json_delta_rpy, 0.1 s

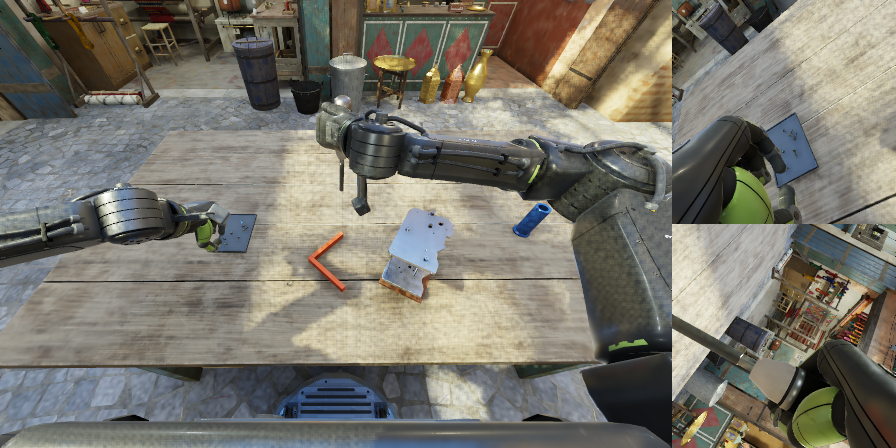R 583 -26 327, 88 -37 -30, 36 93 -9, 0, tips 15 42 122, 21 48 124, 4 46 122, -12 47 122, -27 89 109. L 417 261 153, -1 -3 -100, -100 -6 1, 5, tips 18 -33 106, 18 -61 108, 6 -44 74, -10 -40 66, -21 -39 59. Base. Head 0 50. Camera 100 1 587, 64 0 -77, 0 -100 0

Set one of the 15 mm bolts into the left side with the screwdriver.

{"right": {"position": {"x": 0.8, "y": -0.2, "z": -0.5}}, "left": {"position": {"x": -0.7, "y": -4.1, "z": -2.3}, "rotation": {"roll": -0.4, "pitch": 0.3, "yaw": -4.1}}}
